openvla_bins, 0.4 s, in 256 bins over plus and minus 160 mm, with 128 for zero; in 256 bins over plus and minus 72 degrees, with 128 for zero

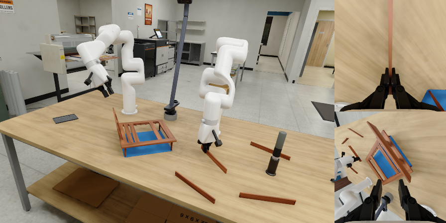R -331 -110 1132, 45 88 13, -79 33 52, 36. L 205 194 1083, -6 92 38, -93 8 -37, 4. Camera 646, 5 -92 -38

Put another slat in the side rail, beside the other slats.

188 134 94 122 132 116 103 99 84 125 124 134 142 0
